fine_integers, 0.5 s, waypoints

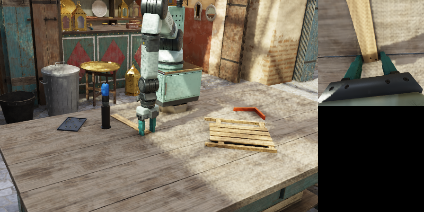R 229 -301 12, 0 0 -100, -14 99 0, 52. Camera 1391 -1048 645, -77 54 -35, 56 83 4
22919,-30087,1205,-2214,31334,-20,5185

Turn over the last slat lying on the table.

22948,-30131,1221,-2203,31323,-90,4210
